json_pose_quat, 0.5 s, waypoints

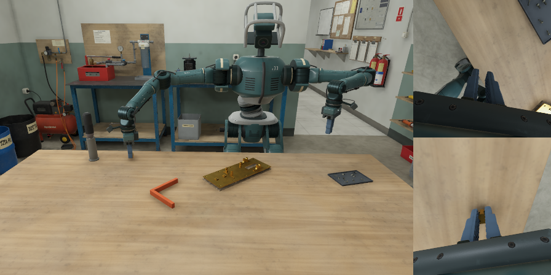R 379 -661 782, 1 -1 -100, -96 -27 0, 12. L 347 294 901, 0 0 -100, 76 -65 0, 14. Base. Camera 1583 -280 1347, -93 -1 -37, -1 100 0
{"right": {"position": [0.379, -0.661, 0.782], "rotation": [0.003, 0.797, -0.604, 0.006], "gripper": 0.012}, "left": {"position": [0.347, 0.294, 0.901], "rotation": [0.001, 0.910, 0.416, 0.001], "gripper": 0.014}, "base": [0.000, 0.000, 0.000]}

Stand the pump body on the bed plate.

{"right": {"position": [0.385, -0.567, 0.853], "rotation": [0.002, 0.778, -0.628, 0.004], "gripper": 0.000}}
